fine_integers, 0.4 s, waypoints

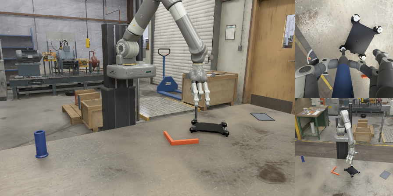R 482 217 150, 2 1 -100, 88 -47 2, 22, tips 0 -26 157, 30 94 176, 0 20 160, -30 94 176. Base. Camera 1335 -644 426, -83 52 -22, 53 85 0
48185,21724,15019,26890,16190,402,2247,0,-2565,15701,3034,9410,17603,0,2012,15966,-3034,9432,17626,0,0,0

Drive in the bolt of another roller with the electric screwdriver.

47981,21639,14726,26913,16177,207,775,0,-1059,14974,3034,9414,17599,0,-502,14497,-3034,9424,17627,19,0,0
